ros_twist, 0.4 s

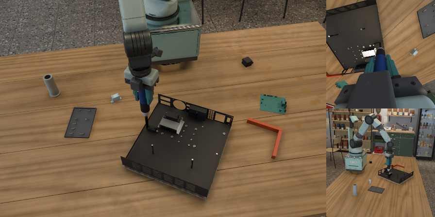R 413 -145 199, -1 1 -100, -54 -84 0, 32. Camera 1050 -164 892, -64 8 -76, 15 99 -2

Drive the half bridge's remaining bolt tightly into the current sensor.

twist: {linear: {x: -0.001, y: 0.006, z: -0.006}, angular: {x: 0.00, y: 0.00, z: 0.00}}
gripper: {position: 0.022}
